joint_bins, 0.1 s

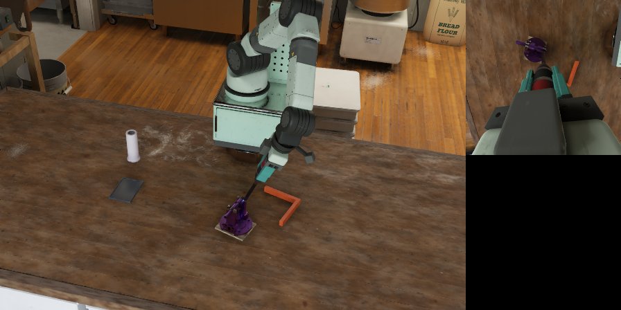R joints -46 41 -27 98 -1 60 103, 427 112 233, -11 -38 -92, -98 -13 17, 36. Camera 1693 292 1228, -79 -17 -59, -23 97 3

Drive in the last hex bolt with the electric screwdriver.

128 128 128 128 128 128 128 0
